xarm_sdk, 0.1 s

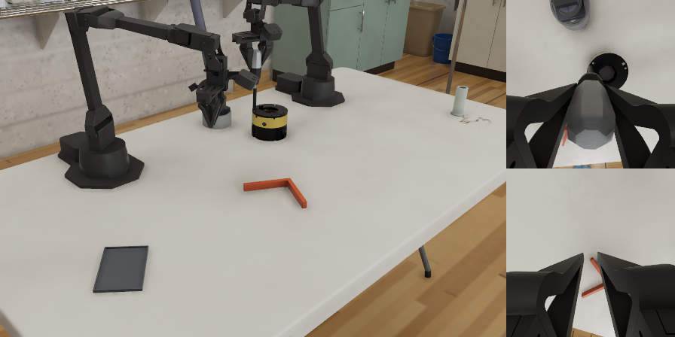R 332 -302 187, 0 0 -100, -52 85 0, 16. L 155 26 235, 1 -1 -100, 24 97 -1, 33. Camera 1310 -1138 703, -63 63 -45, 70 71 2
right.set_servo_cartesian([331.8, -301.9, 187.1, 179.8, 0.0, -148.4])
right.set_gripper_position(211)
left.set_servo_cartesian([155.2, 25.6, 235.0, -179.6, 0.5, 166.3])
left.set_gripper_position(426)

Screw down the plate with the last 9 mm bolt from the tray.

right.set_servo_cartesian([332.1, -301.6, 187.0, 179.8, 0.0, -148.4])
left.set_servo_cartesian([155.1, 26.3, 234.4, -179.3, 0.7, 166.3])
left.set_gripper_position(369)
